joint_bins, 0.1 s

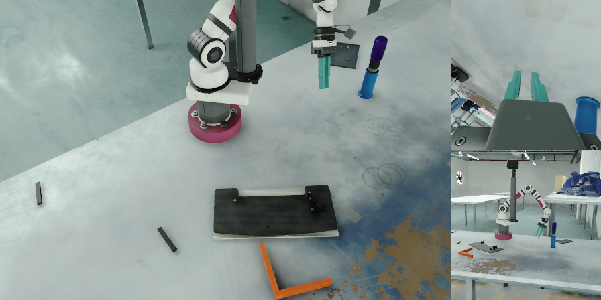R joints -135 44 101 -53 70 -102, -158 327 72, 54 13 -83, -75 52 -41, 15. Camera 812 264 857, -63 -18 -76, -21 97 -6

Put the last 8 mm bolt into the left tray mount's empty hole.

125 134 114 131 130 120 48
